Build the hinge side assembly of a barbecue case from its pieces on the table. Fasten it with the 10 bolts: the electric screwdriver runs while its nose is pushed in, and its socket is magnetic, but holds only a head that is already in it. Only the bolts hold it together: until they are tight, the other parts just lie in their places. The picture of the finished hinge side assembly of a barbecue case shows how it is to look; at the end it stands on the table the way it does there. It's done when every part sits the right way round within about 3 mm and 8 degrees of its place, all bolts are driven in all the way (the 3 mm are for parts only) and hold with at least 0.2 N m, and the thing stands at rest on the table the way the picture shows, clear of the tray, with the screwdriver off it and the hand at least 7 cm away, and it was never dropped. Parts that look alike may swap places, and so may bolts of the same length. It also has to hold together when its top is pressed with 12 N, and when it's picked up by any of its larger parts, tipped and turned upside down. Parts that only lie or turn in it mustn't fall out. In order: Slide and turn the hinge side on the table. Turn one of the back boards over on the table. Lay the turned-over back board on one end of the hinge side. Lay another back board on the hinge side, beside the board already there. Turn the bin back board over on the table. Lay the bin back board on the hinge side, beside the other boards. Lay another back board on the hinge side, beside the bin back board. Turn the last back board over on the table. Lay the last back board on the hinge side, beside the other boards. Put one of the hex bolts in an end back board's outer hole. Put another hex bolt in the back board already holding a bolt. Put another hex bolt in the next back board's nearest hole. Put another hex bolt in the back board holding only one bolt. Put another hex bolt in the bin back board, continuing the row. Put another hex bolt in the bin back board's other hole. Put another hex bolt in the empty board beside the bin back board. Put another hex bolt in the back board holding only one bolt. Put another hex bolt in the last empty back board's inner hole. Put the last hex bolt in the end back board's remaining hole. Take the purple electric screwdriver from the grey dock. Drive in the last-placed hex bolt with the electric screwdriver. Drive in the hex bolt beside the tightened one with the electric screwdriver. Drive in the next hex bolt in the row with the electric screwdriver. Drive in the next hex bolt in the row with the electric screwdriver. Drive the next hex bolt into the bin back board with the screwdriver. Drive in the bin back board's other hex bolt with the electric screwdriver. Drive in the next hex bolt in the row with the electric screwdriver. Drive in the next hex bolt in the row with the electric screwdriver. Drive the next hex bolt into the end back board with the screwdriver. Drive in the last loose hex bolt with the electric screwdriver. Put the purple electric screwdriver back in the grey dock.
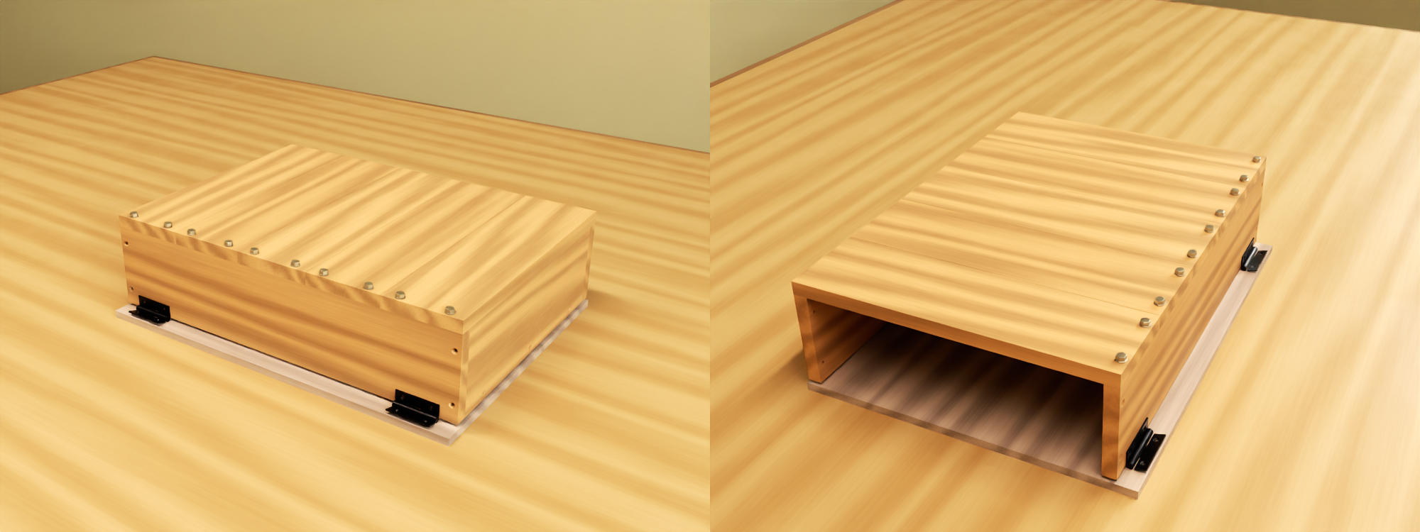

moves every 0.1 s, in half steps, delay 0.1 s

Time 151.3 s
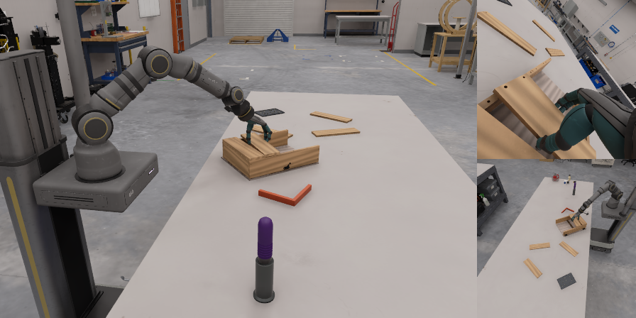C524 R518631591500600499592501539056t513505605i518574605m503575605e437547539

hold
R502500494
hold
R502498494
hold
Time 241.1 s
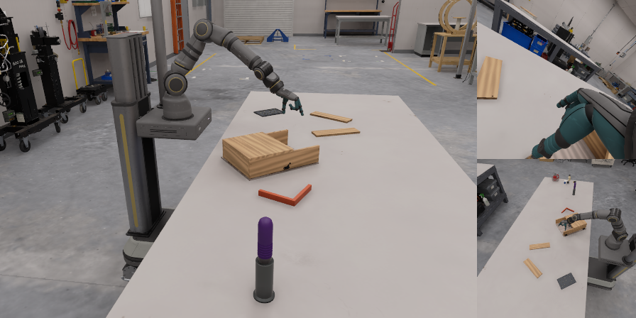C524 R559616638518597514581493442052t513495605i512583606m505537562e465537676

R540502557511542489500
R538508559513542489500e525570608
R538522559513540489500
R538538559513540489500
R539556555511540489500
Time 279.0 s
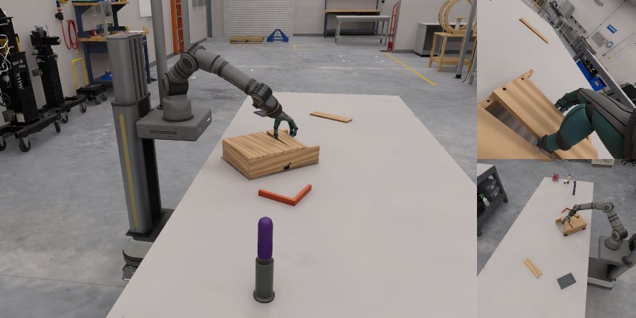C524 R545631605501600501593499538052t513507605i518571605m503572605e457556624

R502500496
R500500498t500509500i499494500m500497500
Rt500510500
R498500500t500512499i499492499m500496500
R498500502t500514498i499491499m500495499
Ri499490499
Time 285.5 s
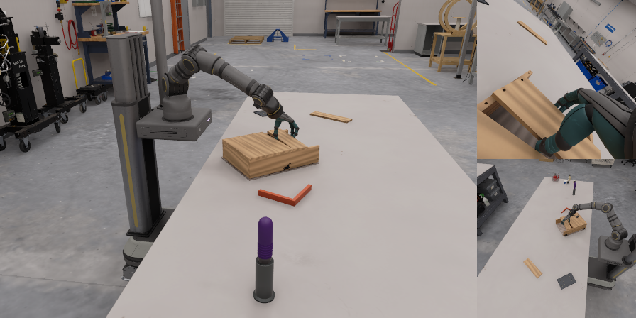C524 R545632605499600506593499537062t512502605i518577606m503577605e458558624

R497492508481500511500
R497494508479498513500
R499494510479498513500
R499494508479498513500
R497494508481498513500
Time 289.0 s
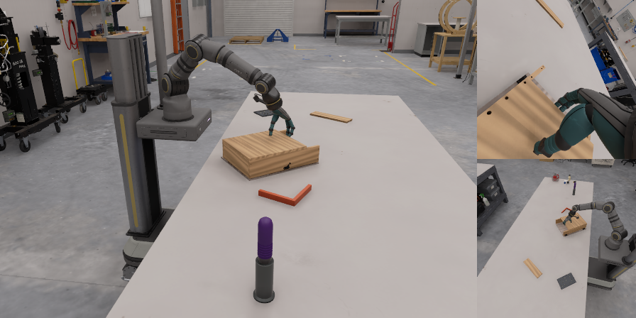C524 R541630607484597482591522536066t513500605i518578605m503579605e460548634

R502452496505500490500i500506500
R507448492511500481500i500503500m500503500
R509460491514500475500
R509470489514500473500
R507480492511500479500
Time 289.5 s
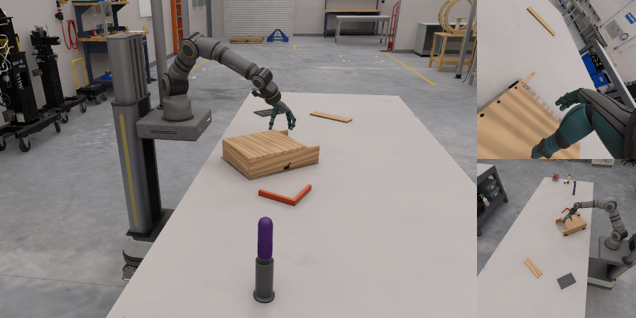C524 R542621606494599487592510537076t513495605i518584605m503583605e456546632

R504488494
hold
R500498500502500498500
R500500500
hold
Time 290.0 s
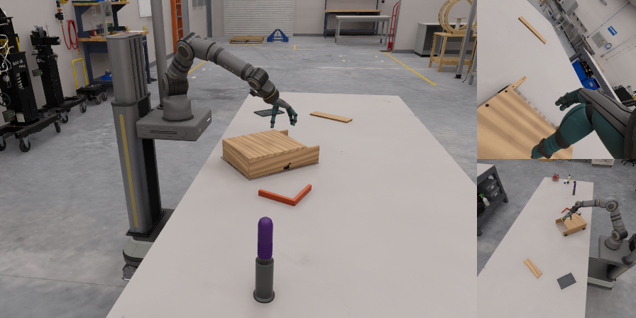C524 R543619605504600492593499537076t513495605i518584605m503583605e453547630

hold
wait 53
Rt500499500i499501500m500492500
Rt500497499i497503499m500476493
Rt500496499i496504499m501460475
Rt500496499i496504499m502463464
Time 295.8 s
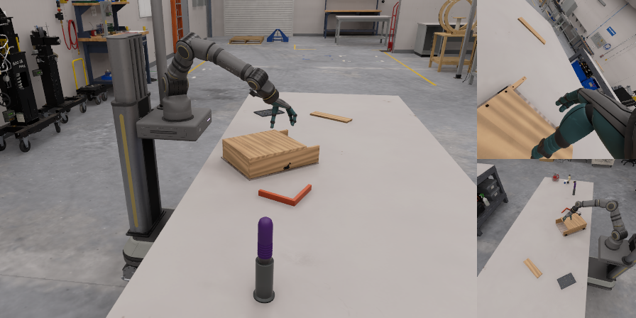C524 R543619605504600493593499537073t513494604i517585605m503574604e452547630

Rt500497499m501478468
Rm500492483
Rm501498491
Rt500499500
hold
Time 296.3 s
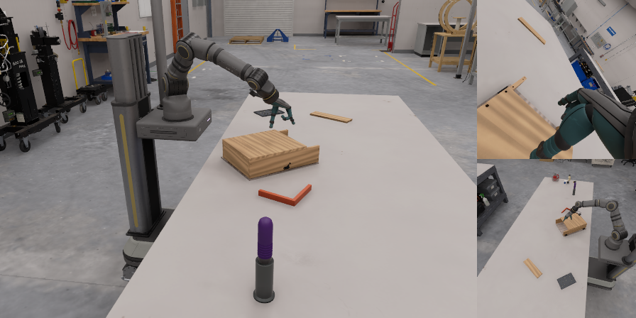C524 R543619605504600493593499537060t513490603i513589604m505537566e452547630

B500501500
Rm500500499 B500507500
B500518500
B500532500
B500544500
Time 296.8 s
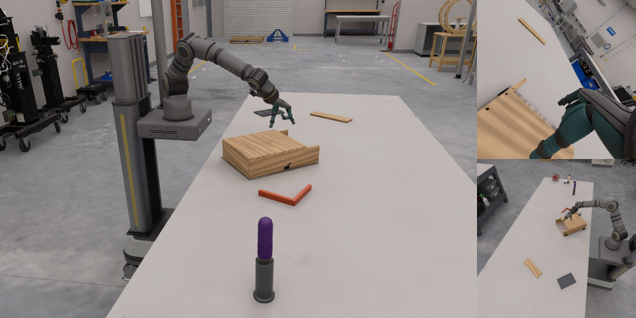C524 R543619607504600493593499537061t513489603i513589604m505537562e453547633

B499553500
B499560501
B499565501
B500566500
B500564500
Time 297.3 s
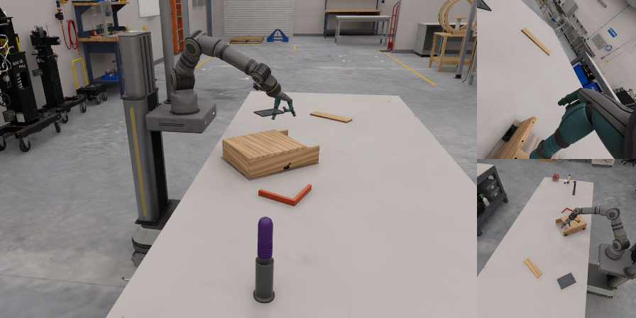C524 R548619635504600493593499537061t513489603i513589604m505537562e458547660

B499558500
B499550500
B500540500
B500528500
B500514500
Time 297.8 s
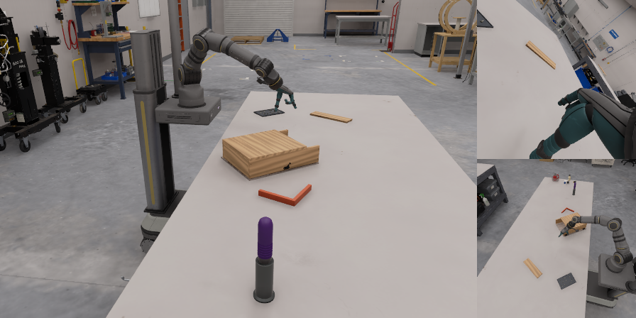C524 R553618664504600493593499537061t513489603i513589604m505537562e462547688

R498500496
hold
hold
hold
hold
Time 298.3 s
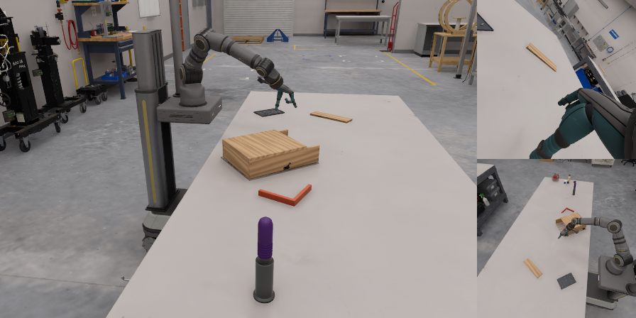C524 R553619667504600493593499537061t513489603i513589604m505537562e463547692

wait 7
Rt500501500i500499500
R509504517498498500500t500505501i500495501
R519508539496494498500i500496501
R534514566492492495500t500504501i500497501
R544516587490488493500
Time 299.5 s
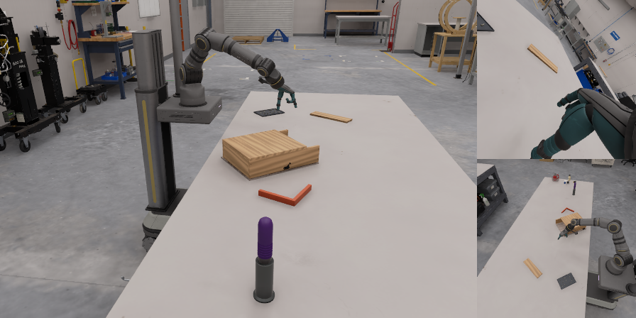C524 R555620671505600491592499539055t513494604i513585605m505537562e464547692

R552518598490488493500
R553518604488486493500
R553520604489486491500
R553520606489486491500
R553522606489486491500
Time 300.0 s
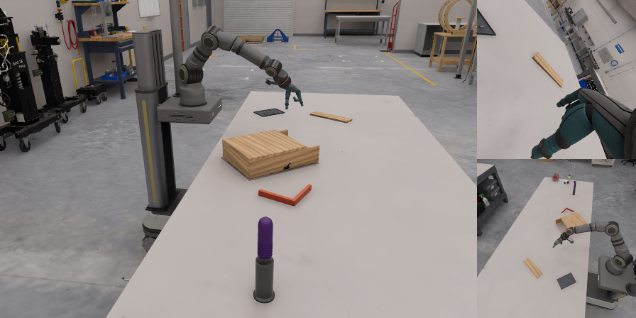C524 R567624693511598484588498548053t513495604i513584605m505537562e470546698

R553520606489486491500
R553520604489486491500
R553520604490486493500
R553522606488486493500
R553520606489486491500
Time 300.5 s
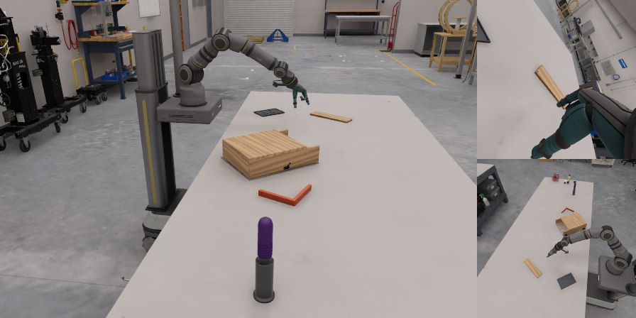C524 R580629716519595477582498558053t513495605i513584605m505537562e481548708

R553520606489486491500
R556520602489486491500
R554522600488486493500
R552520598489486491500
R546518591490488493500
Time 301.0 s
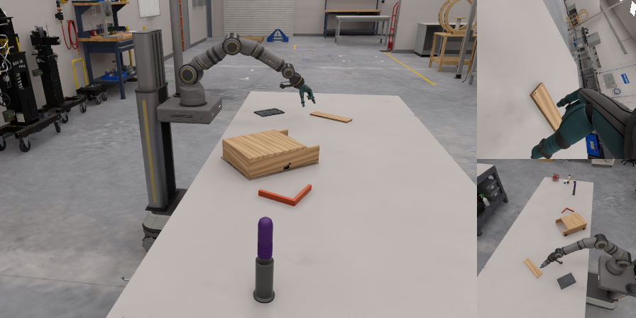C524 R593634739527592471575499567053t513495605i513584605m505537562e492555722

R541516581492488493500
R534514568492490493500
R528510556494492494500
R518506537
hold
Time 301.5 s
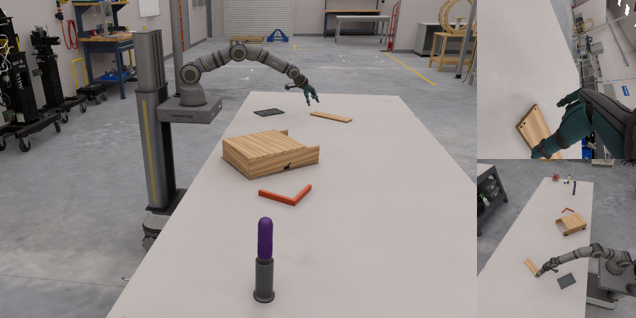C524 R602637756533589468569500572053t513495605i513584605m505537562e498565734

hold
hold
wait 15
R502502498
R505518492500498500500
R509536489500496500500
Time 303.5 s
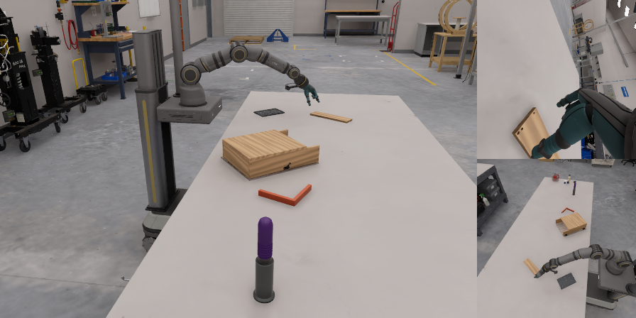C524 R602638757534588468569500572053t513495605i513584605m505537562e499567736

R511548485
R511550487500496500500
R509544491
R504538494
hold
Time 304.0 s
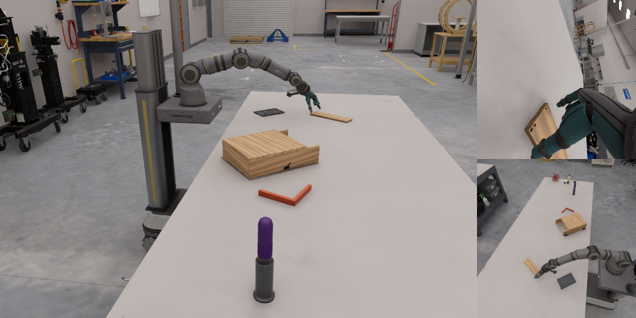C524 R604647754534589469567500574053t513495605i513584605m505537562e502575734

R500510500
hold
hold
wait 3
R498500498
R498502498
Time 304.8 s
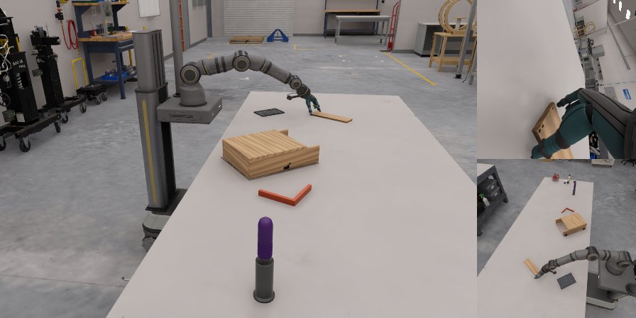C524 R605651754534588469567500574053t513495605i513584605m505537562e502577734

R498504498
R498506500
R500506500
R500506500
R500506498
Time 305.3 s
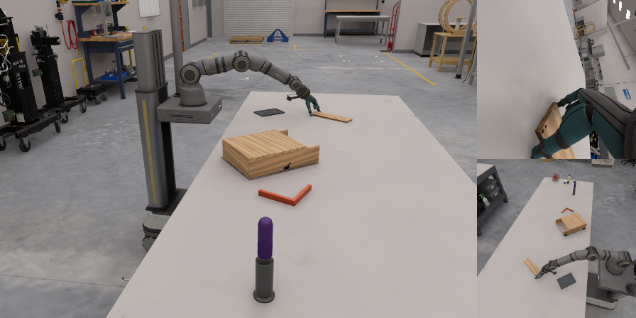C524 R605652754535588469567500574053t513494604i513584605m505537562e502577734

R500498498
R500498498
Ri500499500
hold
Rt500501500
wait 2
Rt500501500i500499500
R498500500t500506500i500493500
Rt500512500i500488500
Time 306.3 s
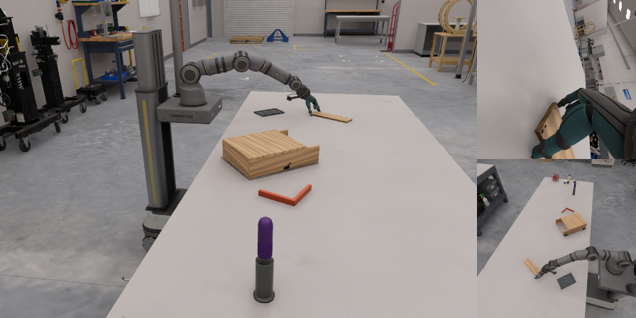C524 R605652754534588469567500574052t513495604i513583605m505537562e502578734

R496500500t500504501i500496501
Rt501509501i501492501m500500498
Rt501513500i501488500m500500497
hold
Rm500500497
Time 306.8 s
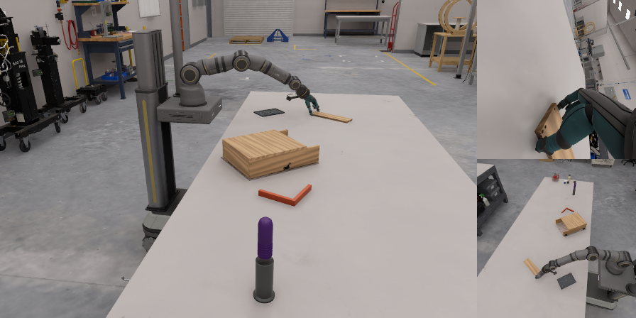C524 R604651755535588469567500574038t512504605i512574606m505537560e502577734

hold
Rm500500497
Rt502510500
Rm500500497
hold
Rm500500498
Rm500500498
hold
Rm500501498
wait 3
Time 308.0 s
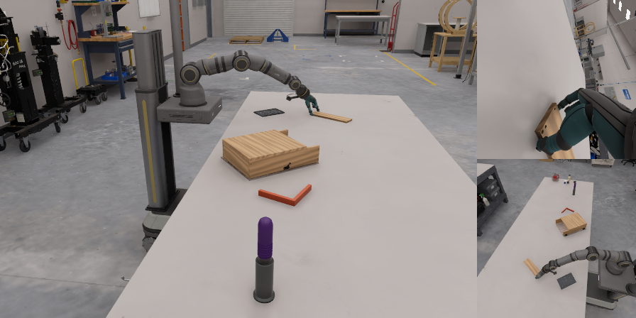C524 R604651755535588469567500574039t512505605i512574605m505538552e502577734

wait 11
R496486502502502502500
R489464509504502504500
R481434515507500509500t501510500
R475414520511500511500
R471402522513500515500
R466400526515500517500
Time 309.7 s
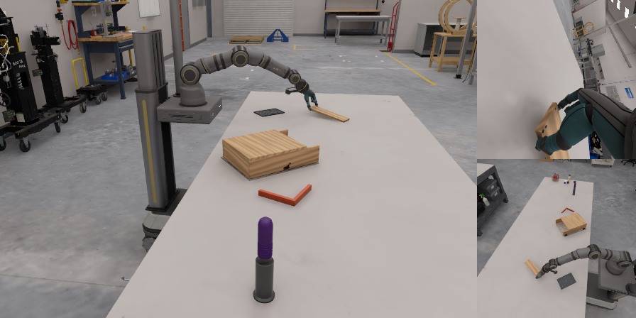C524 R601642757531591472567500574039t513504605i513574606m505538552e500570733

R466398528515500517500
R466400530515500517500
R466400530515500517500t500510500
R464402532517500519500
R462404532517500519500
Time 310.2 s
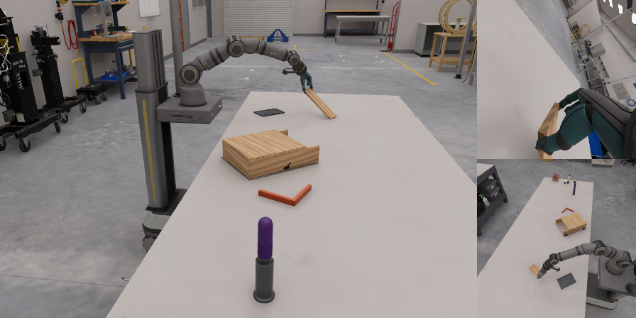C524 R594620764519597483567500574038t513505605i513573605m505538552e495558733

R460404531517500521500
R451412521515500519500
R439422506513500515500
R425436485t500511500i501489500
R414446468
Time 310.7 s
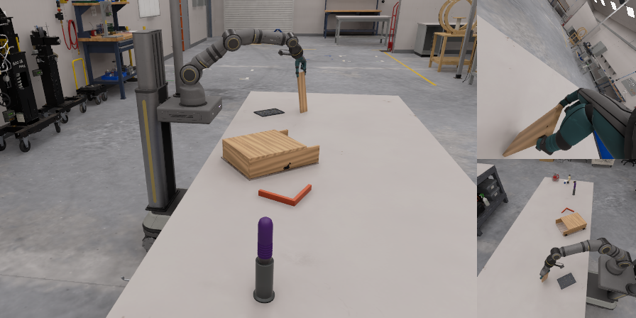C524 R583600771505600495567500574038t512505605i513573605m505538552e489550732

R407460456
R405472452
R405484450
R403492450i500490500
R403496450
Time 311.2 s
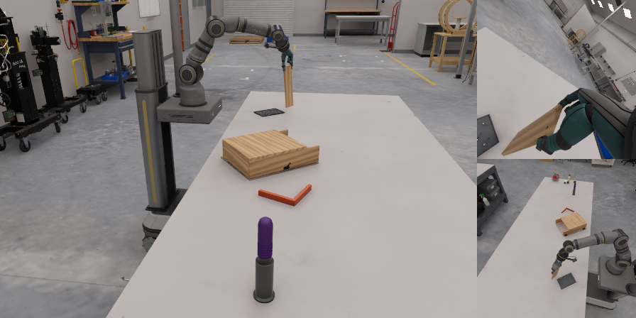C524 R562591763505600496567500574037t512505605i513572606m505538552e469534727

R401498451
R403500450
R403500450
R403500448
R403500448
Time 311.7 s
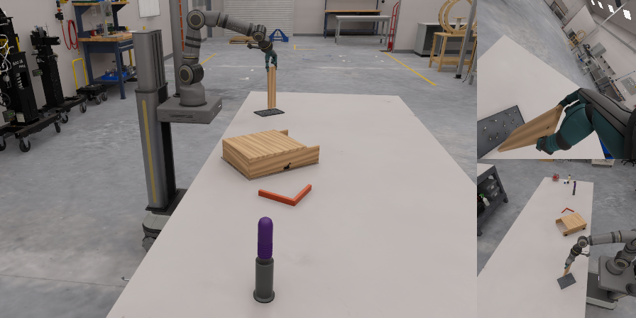C524 R540590752505600496567500574037t512505605i513572606m505538552e447527733

R405508450
R407520452
R409532452
R411538452502500504500
R433534454507500510500
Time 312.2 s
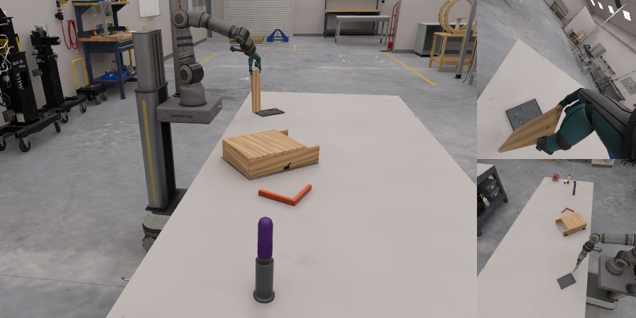C524 R518593742505600496567500574037t512505605i513572606m505538552e429528743

R467524460517500521500
R498514468524500530500
R516508473528500534500
R522506477528500534500
R524506477528500534500
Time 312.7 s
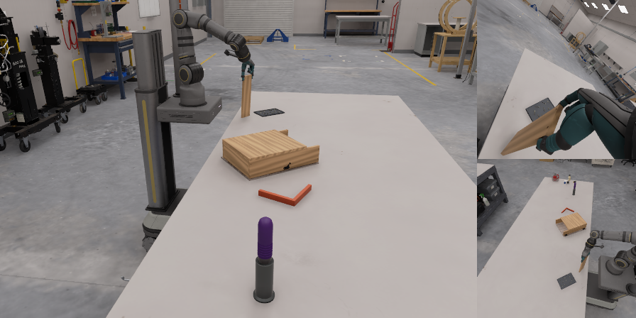C524 R510598735489599510567500574037t512505605i512572606m505538552e434527739

R534508470524500530500
R547510457521500523500
R564512444513500515500
R574512435508500507500
R579512431
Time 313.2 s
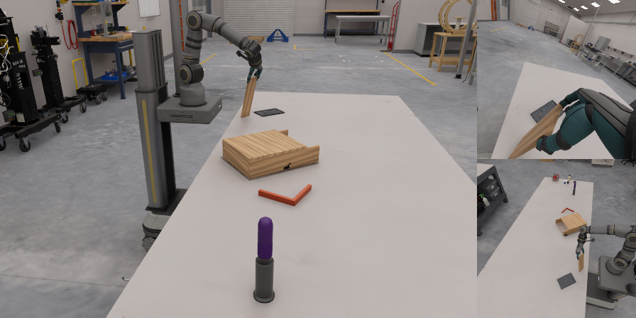C524 R518599727469591527567501574037t512505605i512572606m505538552e453528724

R581514429
R581516429
R581522431
R578528433498500498500
R574536435
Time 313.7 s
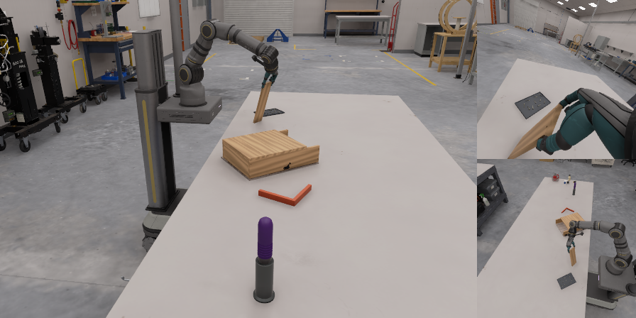C524 R536603711468590528567500574037t512505605i512572606m505538552e470539710

R572544437496502496500
R568554440494502494500
R561564448493500490500
R557574454491500487500
R549582459489500487500
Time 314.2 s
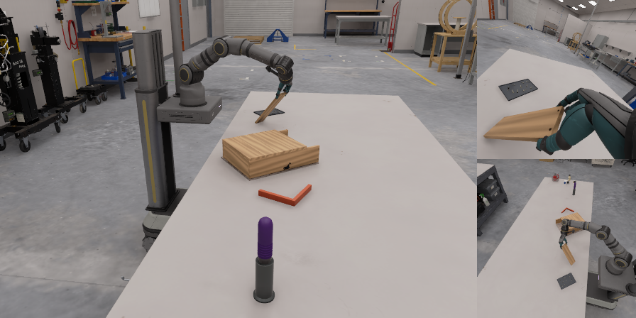C524 R552614697470592526567501574037t512505605i512572606m505538552e484557700

R542592465487500485500t502511500
R532596474487500485500
R523596483489500485500
R513590491491500487500
R506580494493500491500t500510499
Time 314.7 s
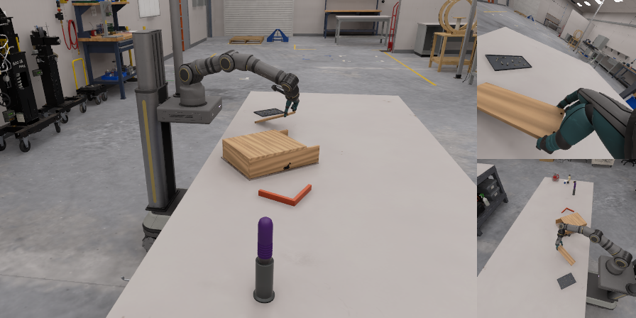C524 R561635689479596518567500574036t512506605i512572606m505538552e490572697

R502566498492502493500
R500554500
R500534500496500496500
R500518500
hold
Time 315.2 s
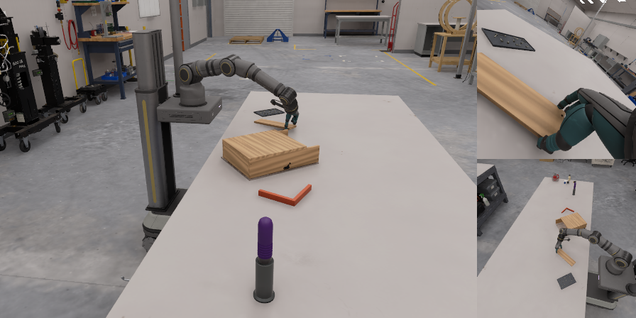C524 R562650689484598514567501574035t512507604i512572606m505538552e491577696

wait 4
Rt500507500i500493500
Rt500502500i500498500
Rt500499500i500501500
Rt500499500i500501500
Rt500498500i500502500
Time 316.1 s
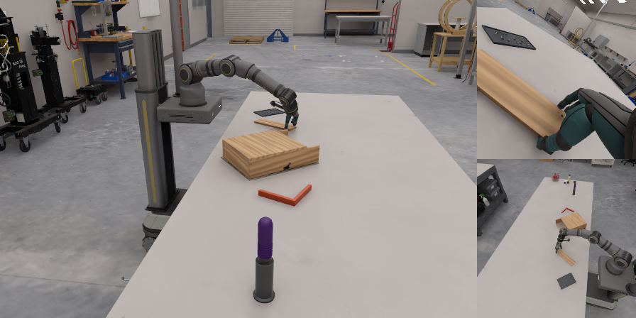C524 R562650689484598514567500574037t512506604i512573606m505538552e491577696

Rt500498500i500502500
Rt500492500i500507500m500499502
Rt500489500i500510500m500499506
Rt501491500m500498506
Rt501496500m500499506
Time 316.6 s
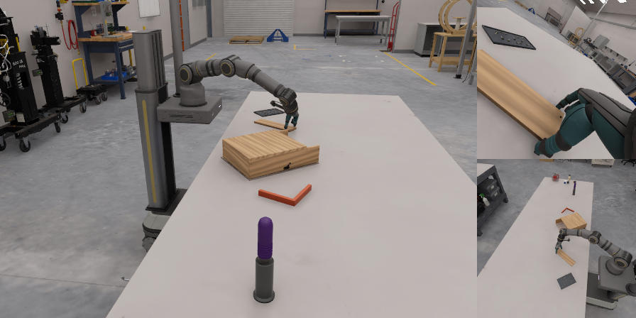C524 R562650689484598514567500574048t512498605i512581606m505537554e491577696

Rm500500505
hold
R500494500
R500478500
R500458500
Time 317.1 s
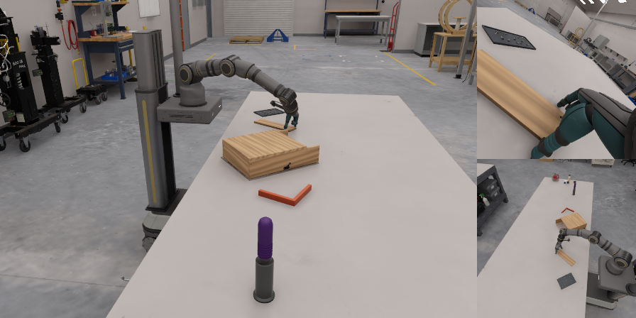C524 R562650689484598514567500574054t513494605i512585605m505536562e491577696

R500446500
R500444498
R500450498
R498460500
R500474500
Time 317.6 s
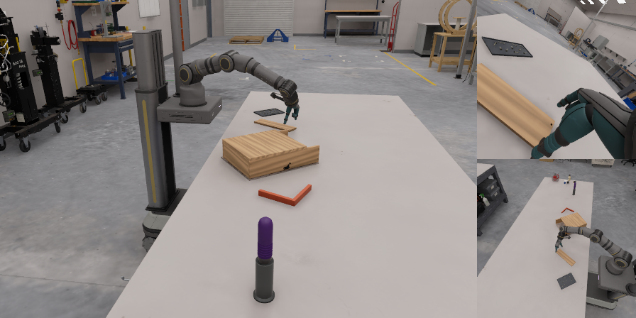C524 R562640689484598514567500574054t513494605i512585605m505537562e489571697

hold
hold
hold
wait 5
Rt500499500i501501500m500500506
Rt500498500i503503500m499507524
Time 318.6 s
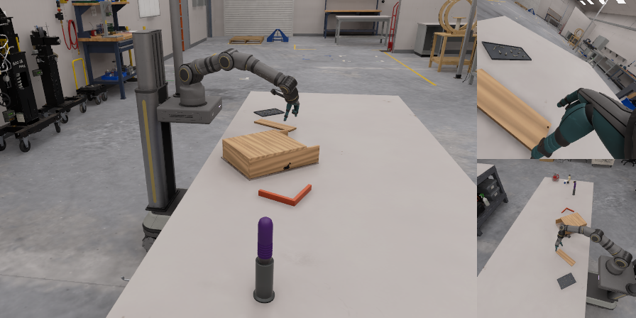C524 R562637689484598514567500574054t513494605i512585605m505536562e489570697

Rt500496499i505504499m498529539
Rm498550536
Rt500497499m499546520
Rm500526504
Rm500512499
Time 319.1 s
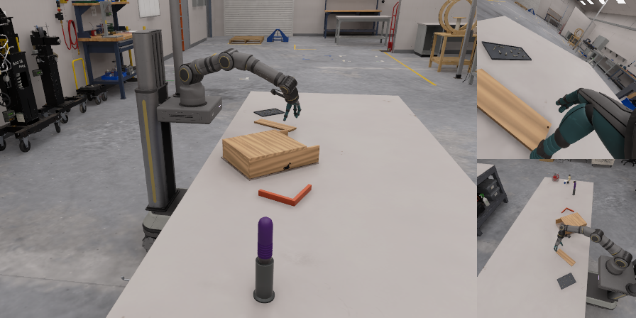C524 R562637689484598514567500574080t513490603i517586605m503583606e489570697

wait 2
Rm500501500
hold
R498500500500504500500t500505501i501497500m500495500
R496500502500512500500m500494500
R494498502498522502500t500505501i501500500m500499500
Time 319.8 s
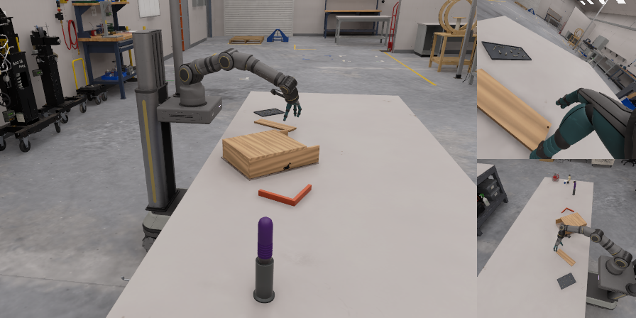C524 R562637689484598514567500574080t513490603i517585605m503589605e489569697

R494498504498532502500t500509502i500499500m500499501
R494498506496540502500t500514502i500497501m500497501
R492500505496542504500t500514502i499496501
R492498505496544504500i500498500
R492500505498544504500t500490498i500506498m500500499
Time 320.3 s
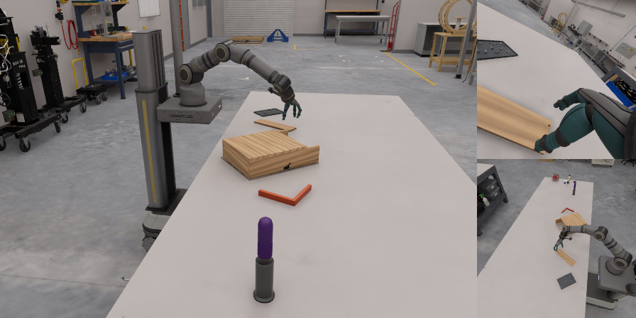C524 R561637690486598515583503555063t513505606i518578607m503583606e484559699

R492498505498544502500
R492498505496542502500
R492498505496542504500m500501500
R492500505496544504500t500498500
R492500505496544504500
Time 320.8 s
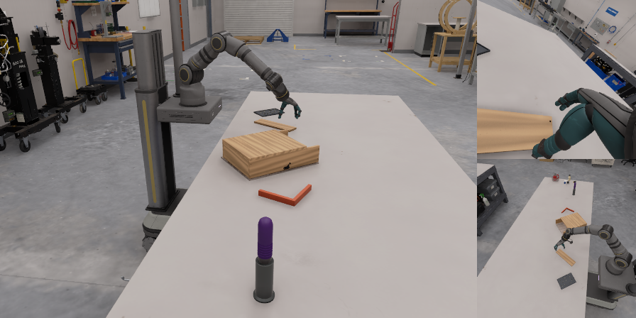C524 R559637691490598517597506524075t513496604i518584605m503583605e480549704

R493498508496544502500
R493498508496542502500
R494498506496544502500
R494500506498544504500
R493500508498544504500
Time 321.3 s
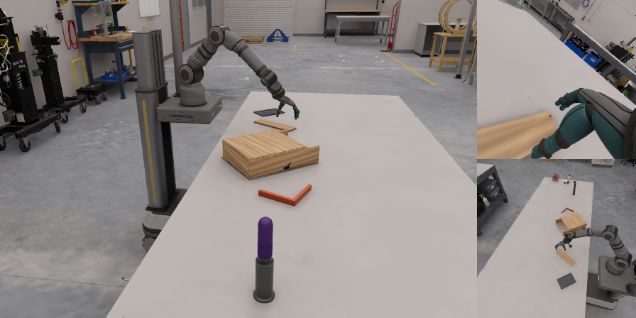C524 R558637693494598517599508489076t513495605i518584605m503584605e477543712

R491500507496542504500
R491500507496542504500
R492500505496542504500
R494500506496544504500
R494500506496544504500
